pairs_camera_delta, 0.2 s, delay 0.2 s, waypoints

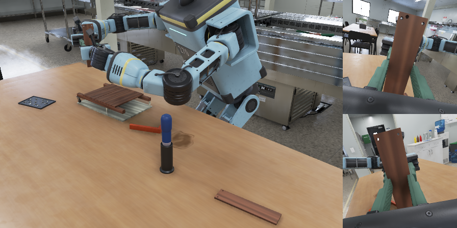R -348 -295 1324, 41 40 -82, -91 19 -37, 30. L -337 -283 1304, -41 -40 82, 91 -18 37, 42. Base. Camera 619, 0 -90 -44

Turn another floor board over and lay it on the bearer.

R: position x=+0 y=-2 z=-1 rotation rx=+0.0 ry=+0.1 rz=+0.0 grip=+6 | L: position x=+0 y=+0 z=+0 grip=-8 | base forward=+0 left=+0 turn_left=+0.0
